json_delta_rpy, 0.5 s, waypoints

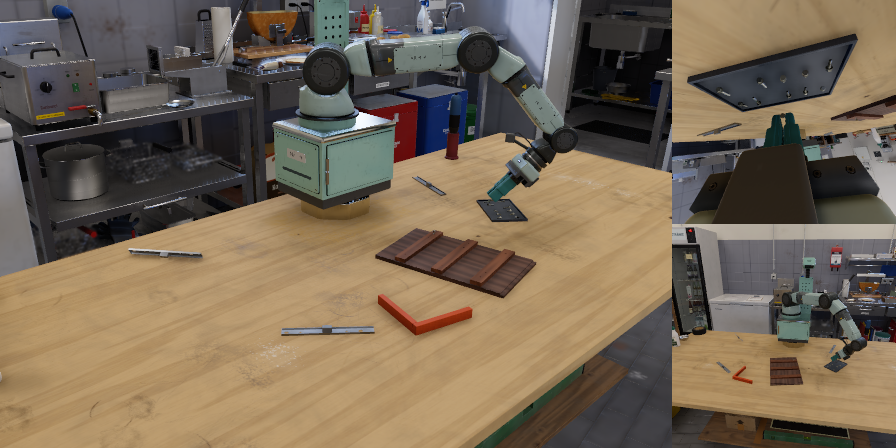R 304 302 48, -45 -53 -72, 76 -64 0, 6. Camera 1220 -1065 647, -69 60 -40, 66 75 0

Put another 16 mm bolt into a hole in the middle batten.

{"arm": {"position": {"x": 37.2, "y": -102.1, "z": 21.4}, "rotation": {"roll": 24.2, "pitch": -19.0, "yaw": -18.9}, "grip": 0.00}}
